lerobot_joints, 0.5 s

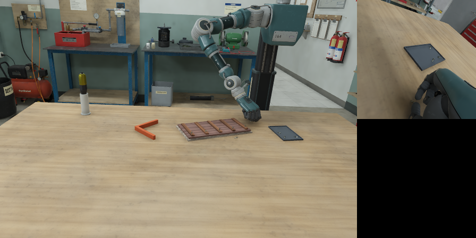R joints 67 64 -119 101 54 -3 23, 423 -197 1, -5 15 -99, 77 64 6, 0, tips 18 36 106, 19 58 108, 6 43 73, -10 41 65, -21 40 59. Torso joints 754. Base. Camera 1688 -604 527, -92 2 -38, 1 100 4
{"j1.pos": 67.0, "j2.pos": 63.6, "j3.pos": -119.5, "j4.pos": 100.7, "j5.pos": 53.9, "j6.pos": -3.4, "j7.pos": 23.4, "grip.pos": 0, "thumb_x.pos": 17.6, "thumb_y.pos": 36.4, "thumb_z.pos": 106.2, "index_x.pos": 18.5, "index_y.pos": 57.6, "index_z.pos": 107.7, "middle_x.pos": 6.1, "middle_y.pos": 43.1, "middle_z.pos": 73.2, "ring_x.pos": -9.8, "ring_y.pos": 40.6, "ring_z.pos": 65.1, "little_x.pos": -20.8, "little_y.pos": 39.6, "little_z.pos": 59.4, "t1.pos": 753.8, "forward.pos": 0.0, "left.pos": 0.0, "turn_left.pos": 0.0}

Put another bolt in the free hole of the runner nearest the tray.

{"j1.pos": 76.9, "j2.pos": 62.8, "j3.pos": -129.8, "j4.pos": 101.0, "j5.pos": 57.6, "j6.pos": -0.9, "j7.pos": 24.1, "grip.pos": 1, "thumb_x.pos": 17.6, "thumb_y.pos": 36.4, "thumb_z.pos": 106.2, "index_x.pos": 18.0, "index_y.pos": 57.3, "index_z.pos": 107.6, "middle_x.pos": 6.1, "middle_y.pos": 43.2, "middle_z.pos": 73.4, "ring_x.pos": -9.8, "ring_y.pos": 40.6, "ring_z.pos": 66.1, "little_x.pos": -20.7, "little_y.pos": 39.6, "little_z.pos": 59.5, "t1.pos": 753.8, "forward.pos": 0.0, "left.pos": -0.1, "turn_left.pos": 0.0}
